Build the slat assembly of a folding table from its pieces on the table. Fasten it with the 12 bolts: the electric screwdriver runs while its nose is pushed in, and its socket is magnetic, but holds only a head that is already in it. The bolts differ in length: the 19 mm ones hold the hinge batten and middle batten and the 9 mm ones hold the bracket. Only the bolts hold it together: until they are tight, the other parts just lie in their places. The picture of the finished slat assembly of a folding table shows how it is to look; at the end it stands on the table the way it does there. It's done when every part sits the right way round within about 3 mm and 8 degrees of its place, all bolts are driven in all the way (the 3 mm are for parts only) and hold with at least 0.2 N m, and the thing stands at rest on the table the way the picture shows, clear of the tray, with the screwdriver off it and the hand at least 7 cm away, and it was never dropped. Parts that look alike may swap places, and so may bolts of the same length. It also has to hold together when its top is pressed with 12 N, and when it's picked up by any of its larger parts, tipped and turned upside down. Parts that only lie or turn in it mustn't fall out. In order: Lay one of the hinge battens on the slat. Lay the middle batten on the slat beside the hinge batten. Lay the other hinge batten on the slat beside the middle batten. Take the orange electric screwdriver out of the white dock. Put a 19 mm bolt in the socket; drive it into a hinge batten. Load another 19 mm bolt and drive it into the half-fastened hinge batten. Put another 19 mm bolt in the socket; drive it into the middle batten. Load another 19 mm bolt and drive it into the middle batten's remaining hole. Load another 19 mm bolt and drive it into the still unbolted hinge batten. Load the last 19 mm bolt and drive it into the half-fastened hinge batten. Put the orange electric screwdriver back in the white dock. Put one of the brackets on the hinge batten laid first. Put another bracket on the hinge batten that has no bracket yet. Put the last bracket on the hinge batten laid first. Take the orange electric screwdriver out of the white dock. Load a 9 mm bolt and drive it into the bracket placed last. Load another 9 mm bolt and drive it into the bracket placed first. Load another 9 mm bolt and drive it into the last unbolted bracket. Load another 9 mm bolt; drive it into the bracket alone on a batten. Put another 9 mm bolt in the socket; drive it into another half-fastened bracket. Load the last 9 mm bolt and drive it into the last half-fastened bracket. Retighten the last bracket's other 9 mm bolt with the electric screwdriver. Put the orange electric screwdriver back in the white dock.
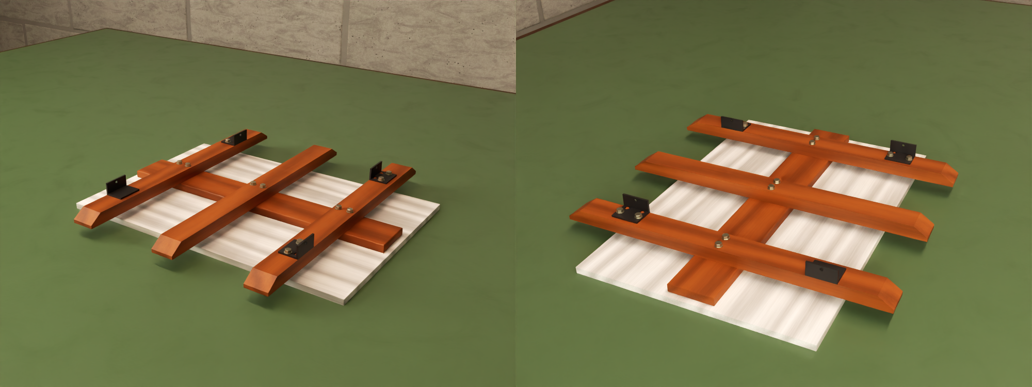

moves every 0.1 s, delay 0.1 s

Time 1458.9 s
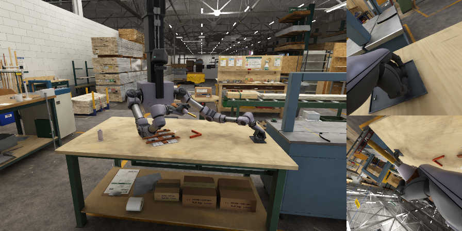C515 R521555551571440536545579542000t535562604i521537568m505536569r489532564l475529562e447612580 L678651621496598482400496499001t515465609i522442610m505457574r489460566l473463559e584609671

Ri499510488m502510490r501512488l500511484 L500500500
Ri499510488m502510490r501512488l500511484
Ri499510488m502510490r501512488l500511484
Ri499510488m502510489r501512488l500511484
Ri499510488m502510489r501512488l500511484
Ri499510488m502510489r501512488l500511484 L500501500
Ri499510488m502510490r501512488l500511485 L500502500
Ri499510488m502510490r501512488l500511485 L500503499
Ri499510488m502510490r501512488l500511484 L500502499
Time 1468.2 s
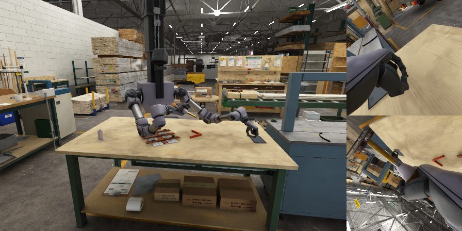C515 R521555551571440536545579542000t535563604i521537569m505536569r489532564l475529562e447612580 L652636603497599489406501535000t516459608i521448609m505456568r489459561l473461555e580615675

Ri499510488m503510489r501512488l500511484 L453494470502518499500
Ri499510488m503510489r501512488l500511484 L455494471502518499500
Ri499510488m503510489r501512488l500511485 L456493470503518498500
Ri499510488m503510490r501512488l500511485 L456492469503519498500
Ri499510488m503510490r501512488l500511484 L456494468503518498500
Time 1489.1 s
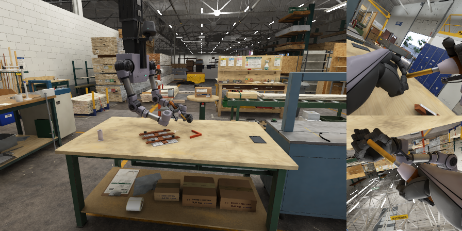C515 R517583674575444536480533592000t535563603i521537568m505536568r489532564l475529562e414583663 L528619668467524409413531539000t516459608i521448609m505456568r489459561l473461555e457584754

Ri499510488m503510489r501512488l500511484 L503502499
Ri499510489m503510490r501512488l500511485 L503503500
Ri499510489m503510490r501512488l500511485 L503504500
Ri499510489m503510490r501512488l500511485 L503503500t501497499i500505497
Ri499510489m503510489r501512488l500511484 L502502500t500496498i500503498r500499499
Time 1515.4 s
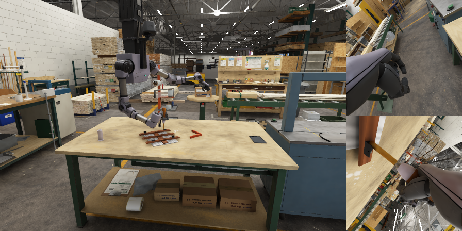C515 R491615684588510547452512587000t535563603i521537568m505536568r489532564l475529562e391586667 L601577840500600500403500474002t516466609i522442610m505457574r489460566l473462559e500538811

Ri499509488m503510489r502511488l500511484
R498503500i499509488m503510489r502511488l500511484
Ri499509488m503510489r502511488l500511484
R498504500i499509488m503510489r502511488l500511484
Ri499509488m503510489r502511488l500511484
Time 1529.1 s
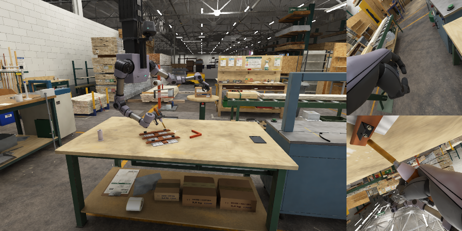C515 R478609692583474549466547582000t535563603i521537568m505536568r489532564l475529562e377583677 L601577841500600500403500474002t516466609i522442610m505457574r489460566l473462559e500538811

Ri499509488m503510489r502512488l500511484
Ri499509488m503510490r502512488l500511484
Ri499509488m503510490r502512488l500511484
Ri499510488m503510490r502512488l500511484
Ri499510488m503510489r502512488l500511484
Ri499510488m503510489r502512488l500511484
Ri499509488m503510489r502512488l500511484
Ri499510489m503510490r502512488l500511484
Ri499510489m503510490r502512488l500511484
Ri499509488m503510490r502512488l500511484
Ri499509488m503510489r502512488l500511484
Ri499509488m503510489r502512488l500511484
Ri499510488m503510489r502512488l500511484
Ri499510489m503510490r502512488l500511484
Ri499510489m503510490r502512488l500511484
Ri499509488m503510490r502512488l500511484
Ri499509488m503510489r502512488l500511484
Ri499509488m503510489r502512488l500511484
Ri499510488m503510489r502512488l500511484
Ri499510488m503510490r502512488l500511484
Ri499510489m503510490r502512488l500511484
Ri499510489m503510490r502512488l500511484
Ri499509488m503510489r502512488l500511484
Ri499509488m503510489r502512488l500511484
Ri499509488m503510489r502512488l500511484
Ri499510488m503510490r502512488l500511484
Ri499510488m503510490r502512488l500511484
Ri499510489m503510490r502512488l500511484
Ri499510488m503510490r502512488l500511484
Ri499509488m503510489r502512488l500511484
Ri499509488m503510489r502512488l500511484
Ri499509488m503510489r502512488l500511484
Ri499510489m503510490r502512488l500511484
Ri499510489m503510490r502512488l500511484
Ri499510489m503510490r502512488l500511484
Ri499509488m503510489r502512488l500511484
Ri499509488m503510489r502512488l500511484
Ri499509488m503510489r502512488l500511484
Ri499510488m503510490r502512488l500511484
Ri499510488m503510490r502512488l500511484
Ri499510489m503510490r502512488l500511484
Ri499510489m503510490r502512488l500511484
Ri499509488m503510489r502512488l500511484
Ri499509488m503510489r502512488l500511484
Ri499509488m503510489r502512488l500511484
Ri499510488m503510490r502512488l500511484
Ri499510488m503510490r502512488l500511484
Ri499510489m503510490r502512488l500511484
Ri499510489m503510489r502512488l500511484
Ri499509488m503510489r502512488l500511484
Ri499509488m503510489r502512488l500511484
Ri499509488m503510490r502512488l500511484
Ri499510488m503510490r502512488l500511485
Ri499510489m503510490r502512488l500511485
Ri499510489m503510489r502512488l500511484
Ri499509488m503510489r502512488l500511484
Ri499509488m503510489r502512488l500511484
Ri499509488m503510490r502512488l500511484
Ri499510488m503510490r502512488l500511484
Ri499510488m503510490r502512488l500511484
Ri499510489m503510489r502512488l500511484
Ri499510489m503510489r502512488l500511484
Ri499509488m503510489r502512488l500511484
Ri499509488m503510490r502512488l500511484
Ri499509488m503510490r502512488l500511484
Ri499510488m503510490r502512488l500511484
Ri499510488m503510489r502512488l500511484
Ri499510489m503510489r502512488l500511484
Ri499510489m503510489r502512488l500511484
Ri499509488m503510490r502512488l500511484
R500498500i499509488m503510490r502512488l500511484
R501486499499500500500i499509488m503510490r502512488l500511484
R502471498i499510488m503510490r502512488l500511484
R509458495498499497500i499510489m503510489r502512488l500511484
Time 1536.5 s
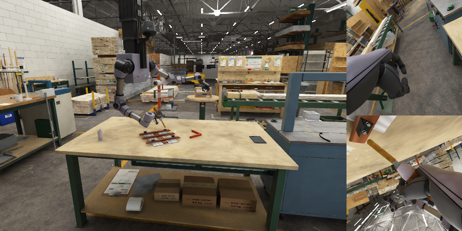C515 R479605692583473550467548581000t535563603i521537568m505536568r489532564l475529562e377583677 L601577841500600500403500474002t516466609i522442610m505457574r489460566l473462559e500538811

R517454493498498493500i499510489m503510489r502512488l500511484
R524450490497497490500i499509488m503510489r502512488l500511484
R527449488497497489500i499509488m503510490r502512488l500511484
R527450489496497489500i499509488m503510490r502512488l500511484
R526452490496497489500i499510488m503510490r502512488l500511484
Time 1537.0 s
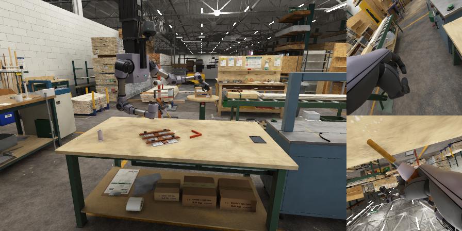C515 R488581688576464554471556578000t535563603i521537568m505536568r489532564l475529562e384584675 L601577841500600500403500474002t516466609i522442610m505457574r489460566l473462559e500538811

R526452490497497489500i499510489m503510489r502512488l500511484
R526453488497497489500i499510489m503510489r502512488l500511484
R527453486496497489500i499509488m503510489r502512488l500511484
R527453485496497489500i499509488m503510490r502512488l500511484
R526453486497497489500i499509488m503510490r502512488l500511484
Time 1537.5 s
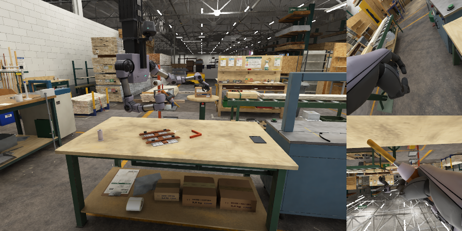C515 R501557682565454560479565573000t535563603i521537568m505536568r489532564l475529562e403585667 L601577840500600501403500474002t516466609i522442610m505457574r489460566l473462559e500538811

R525452488497497490500i499510489m503510490r502512488l500511484
R525452490496498490500i499510489m503510489r502512488l500511484
R525450489496498489500i499509488m503510489r502512488l500511484
R524451489497497489500i499509488m503510489r502512488l500511484
R524451488497497490500i499509488m503510490r502512488l500511484
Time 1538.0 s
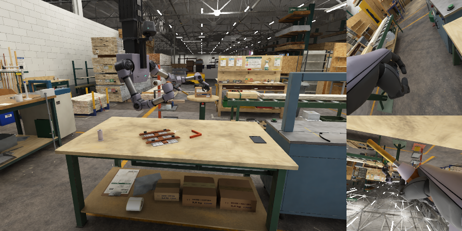C515 R513532676551446566489572568000t535563603i521537568m505536568r489532564l475529562e426579656 L601577841500600501403500474002t516466609i522442610m505457574r489460566l473462559e500538811

R525452487497498490500i499510489m503510490r502512488l500511485
R525452485496498489500i499510489m503510490r502512488l500511485
R526451485496498489500i499509489m503510489r502512488l500511484
R526451486497497490500i499509488m503510489r502512488l500511484
R523454489497498491500i499509488m503510489r502512488l500511484
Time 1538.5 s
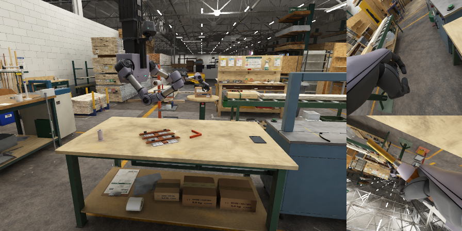C515 R525507670537441572500577564000t535563603i521537568m505536568r489532564l475529562e447565645 L601578840500600500403500474002t516466609i522442610m505457574r489460566l473462559e500538811

R517464492497499492500i499509488m503510489r502512488l500511484
R509478495i499510488m503510490r502512488l500511484
Ri499510489m503510490r502512488l500511484
Ri499510489m503510490r502512488l500511484
R500500500500500500500i499509488m503510489r502512488l500511484
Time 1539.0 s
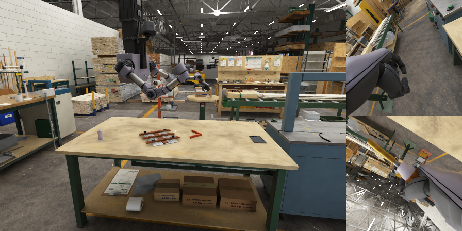C515 R531495667530440574506579562000t535563603i521537568m505536568r489532564l475529562e458553639 L601577840500600500403500474002t516466609i522442610m505457574r489460566l473462559e500538811

R501499500i499509488m503510489r502512488l500511484
Ri499509488m503510489r502512488l500511484
Ri499510489m503510490r502512488l500511484
Ri499510489m503510490r502512488l500511484
Ri499510489m503510490r502512488l500511484 B503501494
Ri499509488m503510489r502512488l500511484 B509503484
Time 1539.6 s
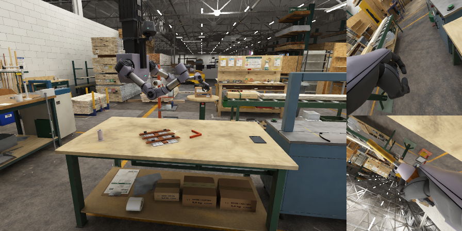C515 R531495667529439574506578562000t535563603i521537568m505536568r489532564l475529562e458553639 L601577840500600500403500474002t516466609i522442610m505457574r489460566l473462559e500538811

Ri499509488m503510489r502512488l500511484 B516506471
Ri499509488m503510489r502512488l500511484 B522509459
Ri499509488m503510490r502512488l500511485 B528511449
R500499500499500500500i499510488m503510490r502512488l500511485 B533512441
Ri499510489m503510490r502512488l500511484 B538513432
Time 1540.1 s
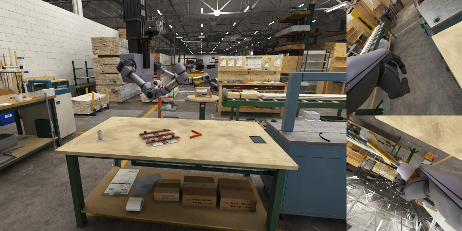C515 R534495650539439569514578561000t535563603i521537568m505536568r489532564l475529562e458553634 L626578813500600501401500487002t516466609i522442610m505457574r489460566l473462559e519538799

Ri499510489m503510489r502512488l500511484 B542514424
Ri499509488m503510489r502512488l500511484 B544515420
Ri499509488m503510489r502512488l500511484 B546515418
Ri499509488m503510489r502512488l500511484 B547515416
Ri499510489m503510490r502512488l500511484 B545515419
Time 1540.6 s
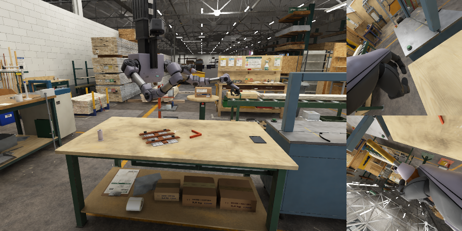C515 R534495614556440556530579554000t535563603i521537568m505536568r489532564l475529562e456553619 L668577746500600501401500515002t516466609i522442610m505457574r489460566l473462559e559538763

Ri499510489m503510490r502512488l500511484 B544515420
Ri499510489m503510490r502512488l500511484 B542514424
Ri499509488m503510489r502512488l500511484 B538513432
Ri499509488m503510489r502512488l500511484 B534512439
Ri499509488m503510489r502512488l500511484 B528510449
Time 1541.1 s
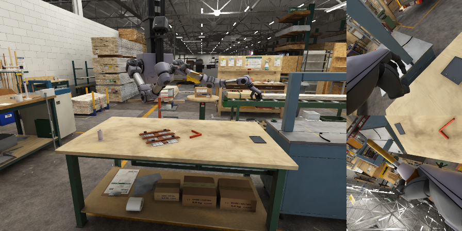C515 R525495580569440539543579544000t535563603i521537568m505536568r489532564l475529562e451553606 L688577672500600501409500540002t516466609i522442610m505457574r489460566l473462559e589538716

Ri499509488m503510490r502512488l500511484 B521507459
Ri499510489m503510490r502512488l500511485 B513501470
Ri499510489m503510490r502512488l500511485 B506498482
Ri499509489m503510489r502512488l500511484
Ri499509488m503510489r502512488l500511484
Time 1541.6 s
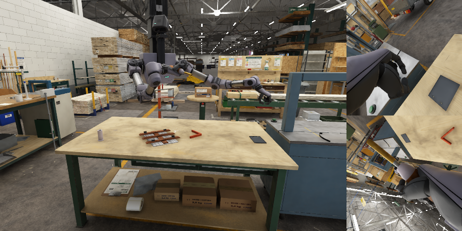C515 R516495567573440531548579539000t535563603i521537568m505536568r489532564l475529562e445553600 L689578639500600501414500551002t516466609i522442610m505457574r489460566l473462559e597538691

Ri499509488m503510489r502512488l500511484
Ri499509488m503510489r502512488l500511484
Ri499509488m503510489r502512488l500511484
Ri499510489m503510490r502512488l500511484
Ri499510489m503510490r502512488l500511484
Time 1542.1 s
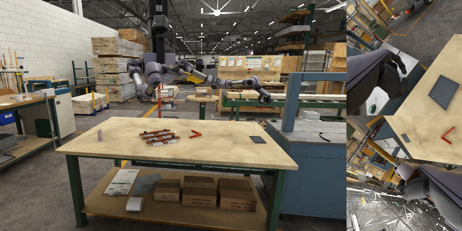C515 R516495567573440531548578539000t535563603i521537568m505536568r489532564l475529562e445553600 L689578640500600500414500550002t516466609i522442610m505457574r489460566l473462559e596538691

Ri499510489m503510490r502512488l500511484
Ri499509488m503510489r502512488l500511484
Ri499509488m503510489r502512488l500511484
Ri499509488m503510489r502512488l500511484
R500500500i499510488m503510489r502512488l500511484 L500501500
R500503500i499510489m503510489r502512488l500511485 L500504500
R500508500i499510489m503510490r502512488l500511485e500509500 L500509500e500509500
R500514500i499509489m503510490r502512488l500511484e501515499 L500514500e500516500
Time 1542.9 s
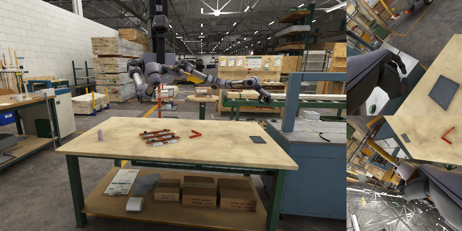C515 R516495567573440531548578539000t535563603i521537568m505536568r489532564l475529562e445553600 L689578640500600500414500550002t516466609i522442610m505457574r489460566l473462559e596538691

R500518500i499509488m503510490r502512488l500511484e501520499 L500519500e501521500
R501521500i499509488m503510489r502512488l500511484e501522499 L500522500e500523500
R501526500i499509488m503510489r502512488l500511484e500527500 L500527499e500528500
R500529500i499510488m503510489r502512488l500511484e500531499 L500530500e500531500
R500532500i499510489m503510489r502512488l500511484e500535499 L500533500e501535500
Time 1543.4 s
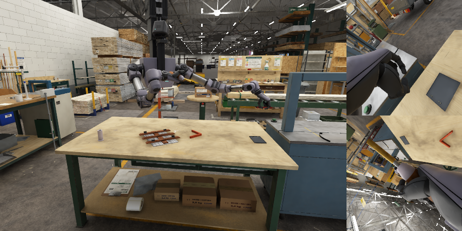C515 R516506567573440531548578539000t535563603i521537568m505536568r489532564l475529562e445564600 L689589640500600500414500551002t516466609i522442610m505457574r489460566l473462559e596549691

R500536499i499510489m503510490r502512488l500511484e501539498 L500537500e501541500
R500538500i499509489m503510490r502512488l500511484e502543496 L500538499e502545500
R500539500i499509488m503510489r502512488l500511484e503547494 L500539499e503549500
R501539500i499509488m503510489r502512488l500511484e504550491 L501540499e504554501
R501538499i499509488m503510489r502512488l500511484e505552489 L502539500e505557501
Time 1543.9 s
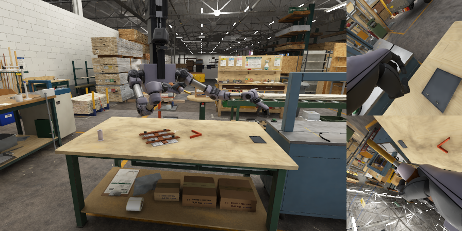C515 R516525567573439531548578539000t535563603i521537568m505536568r489532564l475529562e444579603 L689607640501600500414501550002t516466609i522442610m505457574r489460566l473462559e595563691

R501535500i499510489m503510490r502512488l500511485e506554486 L502536500e507559502
R501535500i499510489m503510490r502512488l500511485e506556484 L502535499e508562502
R500532500i499509489m503510489r502512488l500511484e507557482 L502533499e509563502
R500529499i499509488m503510489r502512488l500511484e508556480 L502530499e510563502
R500525499i499509488m503510489r502512488l500511484e508554479 L503526499e511561503
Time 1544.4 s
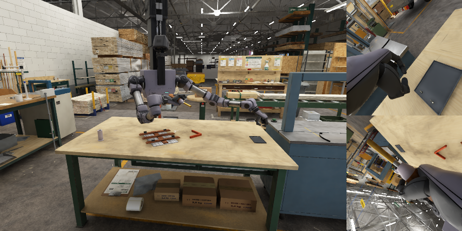C515 R516545567573439531548578539000t535563603i521537568m505536568r489532564l475529562e443598605 L688628640502600500413502550002t516466609i522442610m505457574r489460566l473462559e594581690

R501521499i499509488m503510489r502512488l500511484e509551478 L503521499e511558503
R501515500i499510488m503510489r502512488l500511484e509546478 L503516499e511553503
R501510500i499510489m503510490r502512488l500511484e509540479 L503511499e511547503
R501506499i499510489m503510490r502512488l500511484e508533480 L503507499e510540502
Ri499509489m503510490r502512488l500511484e507526482 Le509531502
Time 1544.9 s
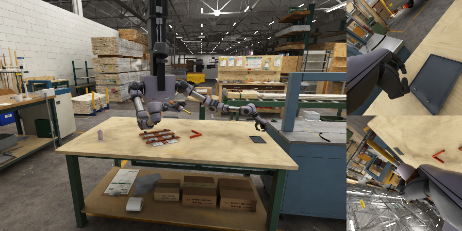C515 R516554567573439531548578539000t535563603i521537568m505536568r489532564l475529562e443606605 L688637640502600500413502550002t516466609i522442610m505457574r489460566l473462559e594590690

Ri499509488m503510489r502512488l500511484e506519485 Le508524501
R500498500i499509488m503510489r502512488l500511484e505516487 Le507520501
Ri499509488m503510489r502512488l500511484e504516489 Le506519501
Ri499510489m503510489r502512488l500511485
Ri499510489m503510490r502512488l500511485 L500499499
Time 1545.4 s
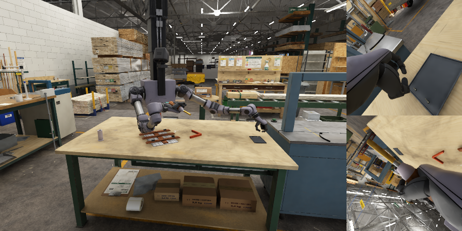C515 R516555567573440531548578539000t535563603i521537568m505536568r489532564l475529562e445612601 L689638640501600500414500550002t516466609i522442610m505457574r489460566l473462559e596597691

Ri499509489m503510490r502512488l500511484
Ri499509488m503510489r502512488l500511484
Ri499509488m503510489r502512488l500511484
Ri499509488m503510489r502512488l500511484
Ri499510489m503510490r502512488l500511484
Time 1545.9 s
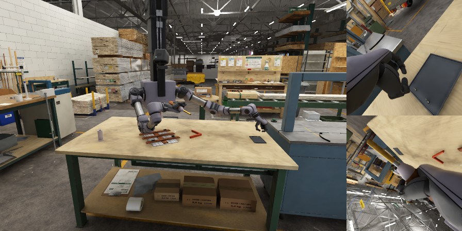C515 R516554567573440531548578539000t535563603i521537568m505536568r489532564l475529562e445612600 L689637640500600500414500550002t516466609i522442610m505457574r489460566l473462559e596597691

Ri499510489m503510490r502512488l500511484
Ri499510489m503510489r502512488l500511484
Ri499509488m503510489r502512488l500511484
Ri499509488m503510489r502512488l500511484
Ri499509488m503510489r502512488l500511484
Ri499510488m503510490r502512488l500511485
Ri499510489m503510490r502512488l500511485
Ri499510489m503510490r502512488l500511484
Ri499509489m503510489r502512488l500511484
Ri499509488m503510489r502512488l500511484
Ri499509488m503510489r502512488l500511484
Ri499509488m503510489r502512488l500511484
Ri499510489m503510489r502512488l500511484
Ri499510489m503510490r502512488l500511484
Ri499510489m503510490r502512488l500511484
Ri499509488m503510490r502512488l500511484
Ri499509488m503510489r502512488l500511484
Ri499509488m503510489r502512488l500511484
Ri499509488m503510489r502512488l500511484
Ri499510489m503510489r502512488l500511485
Ri499510489m503510490r502512488l500511485
Ri499510489m503510490r502512488l500511484
Ri499509488m503510489r502512488l500511484
Ri499509488m503510489r502512488l500511484
Ri499509488m503510489r502512488l500511484
Ri499510489m503510490r502512488l500511484
Ri499510489m503510490r502512488l500511484
Ri499509489m503510489r502512488l500511484
Ri499509488m503510489r502512488l500511484
Ri499509488m503510489r502512488l500511484
Ri499509488m503510489r502512488l500511484
Ri499510489m503510490r502512488l500511485 L498501503500500501500t500503500i500496500
Ri499510489m503510490r502512488l500511485 L494502508501500502500t500507500i501493500
Ri499510489m503510490r502512488l500511484 L491502513502501503500t500510501i501490499
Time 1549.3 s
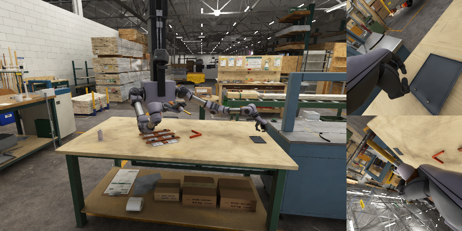C515 R516554567573440531548579539000t535563603i521537568m505536568r489532564l475529562e445612600 L688638641499600500414499551004t516467609i522440610m505457574r489460566l473462559e596598693

Ri499509488m503510489r502512488l500511484 L490502514502501504500t500511500i501489499
Ri499509488m503510489r502512488l500511484 L490503513502501504500t500510500i501489500
Ri499509488m503510489r502512488l500511484 L490503512502501504500t500511502i501489503
Ri499510488m503510489r502512488l500511484 L490503513502501504500t500511507i501489508
Ri499510489m503510490r502512488l500511484 L489503513502500504500t500512511i501492510
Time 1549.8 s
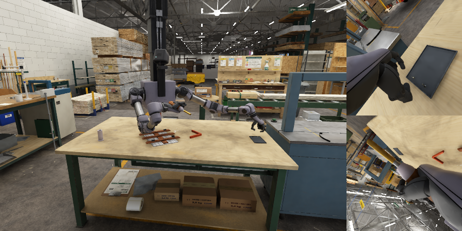C515 R516555567573440531548579539000t535563603i521537568m505536568r489532564l475529562e445612600 L683639647494600504415493552026t515482609i523425610m505457574r489460566l473462559e597597702

Ri499510489m503510490r502512488l500511484 L490503513502500503500i501493509
Ri499509489m503510490r502512488l500511484 L490503512502501503500
Ri499509488m503510489r502512488l500511484 L492507509501501503500
Ri499509488m503510489r502512488l500511484 L495513505
Ri499509488m503510489r502512488l500511484 L498515502
